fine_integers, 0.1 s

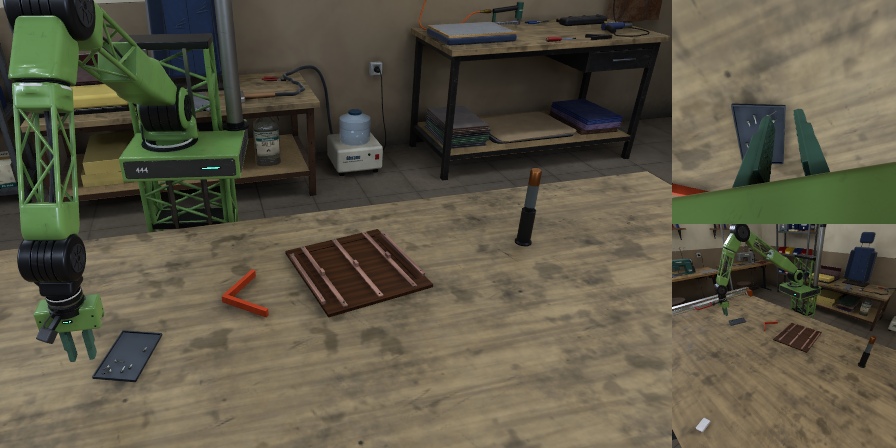R 872 -39 69, 1 0 -100, 11 -99 0, 26. Base. Camera 1753 429 874, -86 5 -50, 6 100 -1
87171,-3875,6940,-31334,-1784,-121,2604,0,0,0

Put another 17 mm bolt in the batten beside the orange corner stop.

87171,-3890,7040,-31194,-2049,-131,2604,-1,10,1
